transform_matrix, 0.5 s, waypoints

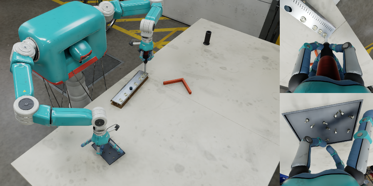R 521 -280 22, 6 -12 -99, 46 -88 13, 4, tips 0 -9 112, 96 0 109, 0 9 111, -96 0 109. L 347 284 161, -2 0 -100, -100 0 2, 22, tips 0 18 120, 18 0 120, 0 -17 119, -18 0 120. Base. Camera 1098 -713 1091, -45 56 -70, 78 63 0
right matrix: 0.883 0.465 0.065 0.521 0.469 -0.875 -0.116 -0.280 0.003 0.133 -0.991 0.022; gripper: 0.004; thumb: 0.000 -0.009 0.112; index: 0.096 0.000 0.109; middle: 0.000 0.009 0.111; ring: -0.096 0.000 0.109
left matrix: 0.001 -1.000 -0.024 0.347 -1.000 -0.001 -0.005 0.284 0.005 0.024 -1.000 0.161; gripper: 0.022; thumb: 0.000 0.018 0.120; index: 0.018 0.000 0.120; middle: 0.000 -0.017 0.119; ring: -0.018 0.000 0.120
base: 0.000 0.000 0.000

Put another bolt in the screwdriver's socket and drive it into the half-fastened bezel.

right matrix: 0.883 0.465 0.065 0.522 0.469 -0.875 -0.116 -0.279 0.003 0.133 -0.991 0.022; gripper: 0.005; middle: 0.000 0.009 0.112
left matrix: 0.001 -1.000 -0.030 0.346 -1.000 -0.001 -0.010 0.284 0.010 0.030 -0.999 0.157; gripper: 0.008; thumb: 0.000 0.001 0.110; index: -0.008 0.003 0.103; middle: 0.002 0.008 0.102; ring: 0.008 0.003 0.103
base: -0.001 0.000 -0.001
